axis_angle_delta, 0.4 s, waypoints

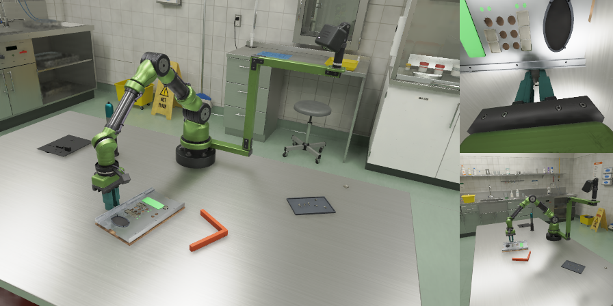R 452 -70 18, 0 4 -100, 100 -9 0, 16. Camera 1200 601 703, -84 -31 -44, -38 92 7

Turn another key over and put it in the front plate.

position: 0.1 0.0 -0.2; rotation: 0.99 -0.12 -0.01 4.2; gripper: 1.4
